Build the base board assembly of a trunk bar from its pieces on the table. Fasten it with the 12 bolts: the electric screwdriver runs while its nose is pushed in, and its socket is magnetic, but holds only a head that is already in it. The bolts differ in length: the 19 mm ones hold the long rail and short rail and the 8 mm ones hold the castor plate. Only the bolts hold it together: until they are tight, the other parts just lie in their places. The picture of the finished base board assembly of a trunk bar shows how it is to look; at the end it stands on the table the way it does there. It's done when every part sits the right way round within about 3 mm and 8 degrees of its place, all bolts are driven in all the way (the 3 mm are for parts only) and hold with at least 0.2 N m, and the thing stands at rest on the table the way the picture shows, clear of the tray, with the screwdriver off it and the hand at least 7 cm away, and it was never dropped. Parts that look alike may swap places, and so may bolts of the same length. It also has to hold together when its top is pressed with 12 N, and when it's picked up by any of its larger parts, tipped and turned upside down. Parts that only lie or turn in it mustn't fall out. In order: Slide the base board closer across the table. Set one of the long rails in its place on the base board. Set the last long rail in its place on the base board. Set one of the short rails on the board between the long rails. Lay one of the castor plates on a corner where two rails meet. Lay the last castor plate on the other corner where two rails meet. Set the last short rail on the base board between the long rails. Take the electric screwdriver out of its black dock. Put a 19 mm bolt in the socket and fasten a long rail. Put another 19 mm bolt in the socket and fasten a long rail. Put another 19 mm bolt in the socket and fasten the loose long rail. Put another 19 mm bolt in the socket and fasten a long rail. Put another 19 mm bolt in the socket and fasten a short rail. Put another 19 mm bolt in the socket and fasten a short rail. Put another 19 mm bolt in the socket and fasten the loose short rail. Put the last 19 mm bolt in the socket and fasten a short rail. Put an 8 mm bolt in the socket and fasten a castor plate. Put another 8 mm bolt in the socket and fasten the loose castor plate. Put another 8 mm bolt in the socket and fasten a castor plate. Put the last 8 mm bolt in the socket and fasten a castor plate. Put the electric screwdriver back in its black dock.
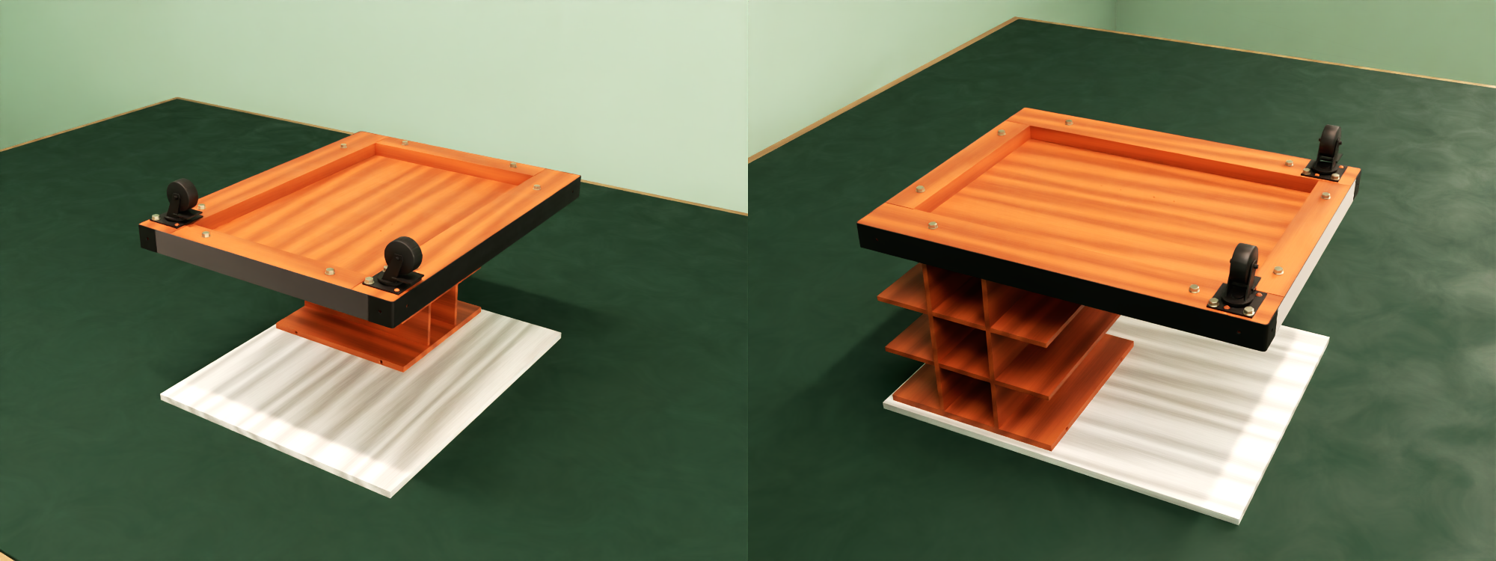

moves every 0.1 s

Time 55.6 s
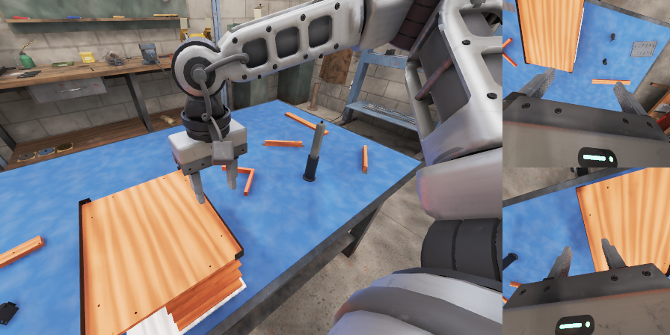C539 R485569320499600500417499444055e555497328 L413513295500600500418500443110e401491232 E465538

R498477501
R498484500
R499492500
hold
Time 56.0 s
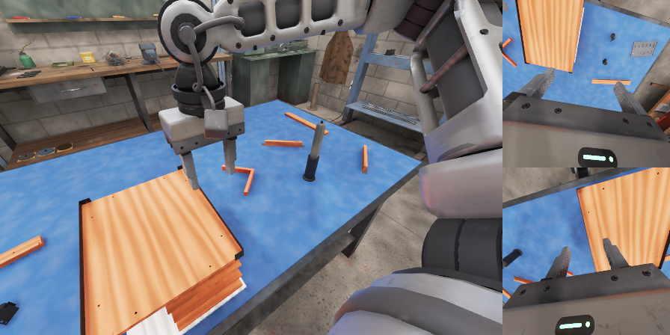C539 R484560320500600500417500444060e555495327 L413513295500600500418500443110e401491232 E465538

R500500500
hold
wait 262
R501500500 B500500497
R503500501 L502500502500501500500 B500500492
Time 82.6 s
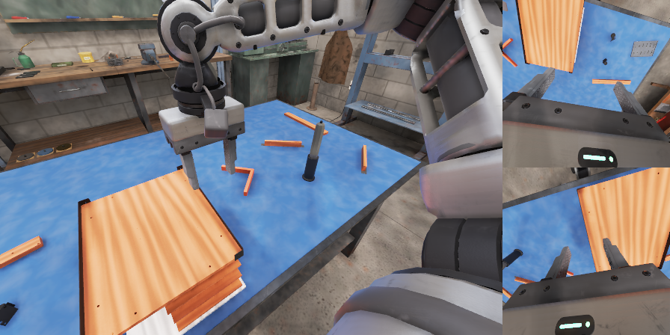C539 R484560320500600500417500444060e555495327 L413513295500600500418500443110e401491231 E465538

R506500502500501500500 L505500506500502500500 B500500485
R509500502500502500500 L507500509500502500500 B500500478
R510500502500503500500 L508500510500503500500 B500500471
R511500502500503500500 L508500510500503500500 B500500464
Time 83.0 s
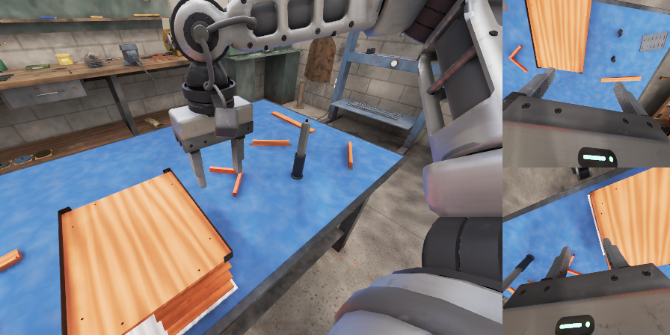C539 R488560321500600500416500446060e557496327 L416513298500600500415500447110e403491233 E465538

R511500502500503500500 L509500510500503500500 B500500458
R511500502500503500500 L509500510500503500500 B500500452
R510500502500503500500 L508500509500503500500 B500500446
R509500501500503500500 L508500508500503500500 B500500441
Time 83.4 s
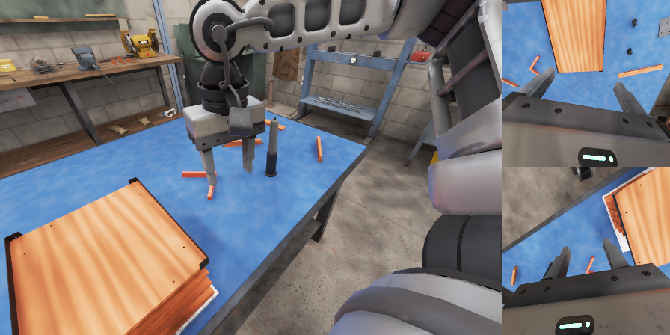C539 R492560321500600500414500450060e564497326 L419513302501600500414500450110e406491239 E465538

R509500501500503500500 L508500508500503500500 B500500436
R509500501500503500500 L507500507 B500500432
R508500501 L506500506500502500500 B500500427
R507500501500502500500 L506500506501502500500 B500500424
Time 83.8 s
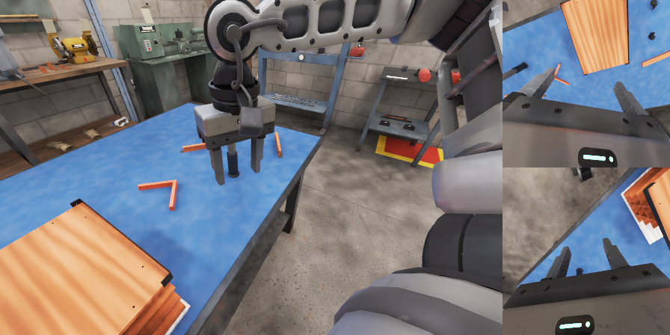C539 R495560322499600500412499453060e568498325 L422513305501600499412500453110e409491242 E465538

R507500501500502500500 L506500506501502501500 B500500421
R506500500 L505500505500502501500 B500500418
R505500500500501500500 L504500504 B500500416
R504500500 L503500503500501500500 B500500415
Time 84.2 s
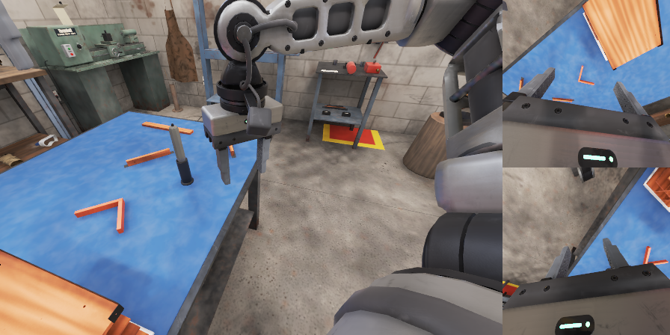C539 R498560322499600500411499455060e570499325 L424513307500600500411500455110e411490244 E465538

R503500500500501500500 L502500502 B500500414
R502499500 L502500501 B500500414
B500500414
R500500500 B500500415
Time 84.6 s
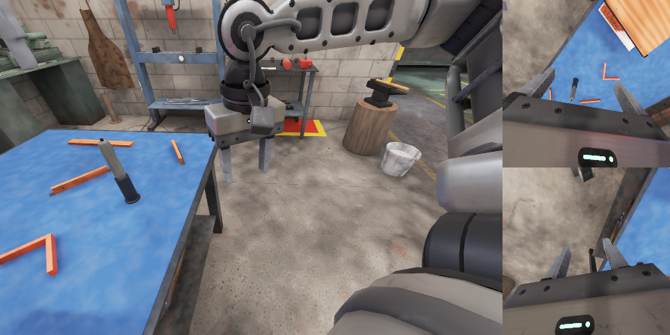C539 R499560322499600500410499456060e571500325 L425513308500600500410500456110e412490245 E465538

B500500417
R498500500 L499500499 B500500419
R497500500 L497500497 B500500421
R496500499500499500500 L496500497500499500500 B500500424
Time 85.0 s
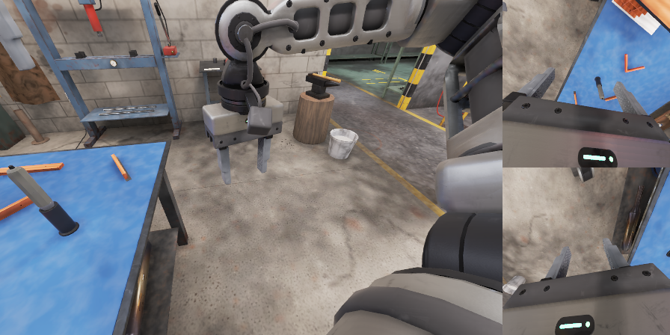C539 R498560322499600500410499456060e568500327 L424513307500600500410500456110e411491242 E465538

R496500499 L496500496 B500500428
R495500500500498500500 L496500495500498500500 B500500432
R494500500 L495499494 B500500437
R493500499500498500500 L494499494500498500500 B500500442
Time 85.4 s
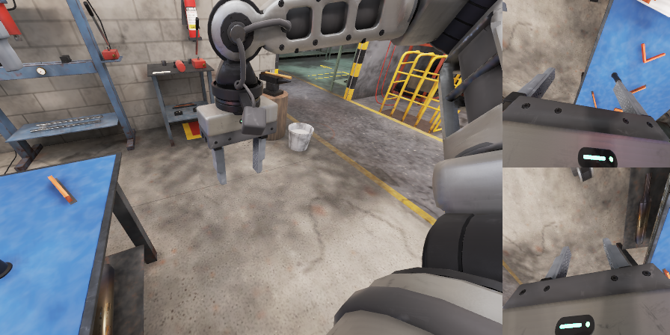C539 R496560322499600500411499454060e569499325 L423513305500600500411500454110e409491243 E465538

R492500498500498500500e491493500 L493500494500498500500 B500500447
R491500499500497500500 L493501493500497500500 B500500453
R491499499 L493501492 B500500459
R490500498500497500500 L492500492500497499500 B500500465
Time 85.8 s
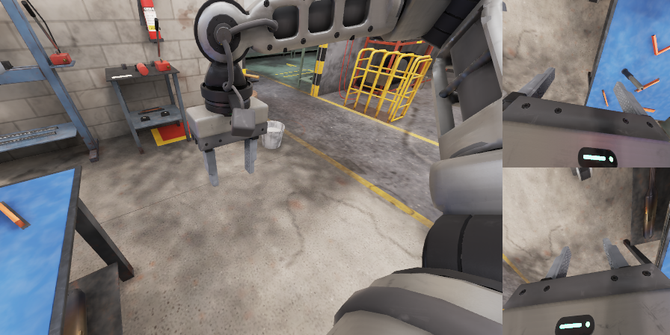C539 R492560321499600500413499451060e563497326 L419514302500600500413500450110e406491238 E465538

R490500498500497500500 L492499491500497499500 B500500472
R490500498500497500500 L492500490500497500500 B500500479
R489500498500497500500 L492500490500497500500 B500500486
R489500498500497500500 L491500490500497500500 B500500492
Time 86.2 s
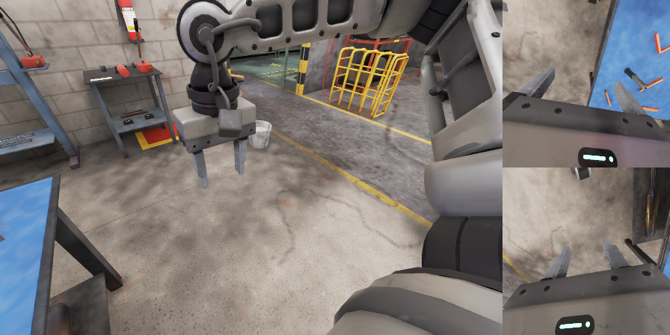C539 R488560321499600500415499447060e560496326 L416514299500600500415500447110e403491236 E465538

R489500498500497500500 L491500490500497500500 B495500498
R491500498500497500500 L493500491500497500500 B484500500
R494499497 L496499493e498498492 B469500500
R498498497501499500500 L500498495 B455500500
